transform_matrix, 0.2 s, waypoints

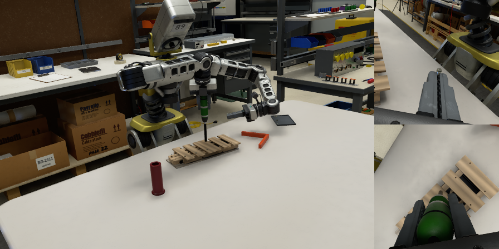R 319 -23 960, -19 18 -97, 67 74 0, 31. L 288 160 860, -63 -76 -17, -77 63 1, 2. Base. Camera 1396 -961 1398, -74 58 -34, 63 77 -7
right matrix: -0.714 0.673 -0.192 0.319 0.650 0.740 0.176 -0.023 0.261 0.001 -0.965 0.960; gripper: 0.031
left matrix: -0.102 -0.773 -0.626 0.288 -0.134 0.634 -0.762 0.160 0.986 0.006 -0.168 0.860; gripper: 0.002
base: 0.000 0.000 0.000

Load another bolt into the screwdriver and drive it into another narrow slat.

right matrix: -0.714 0.673 -0.192 0.319 0.649 0.739 0.177 -0.023 0.262 0.002 -0.965 0.956; gripper: 0.021
left matrix: -0.107 -0.768 -0.631 0.287 -0.123 0.640 -0.758 0.158 0.987 -0.003 -0.163 0.860; gripper: 0.000
